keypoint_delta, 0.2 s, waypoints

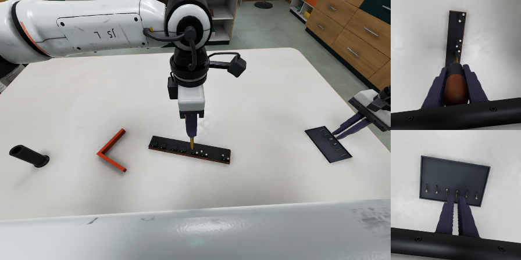R 554 481 303, 0 100 0, -24 0 97, 9. L -10 346 245, 0 100 0, 5 0 -100, 32. Base. Camera 522, 0 83 56, 100 0 0

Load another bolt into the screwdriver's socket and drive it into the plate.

R498508500503500496501500504 L500499500499500510500500490 B500500500
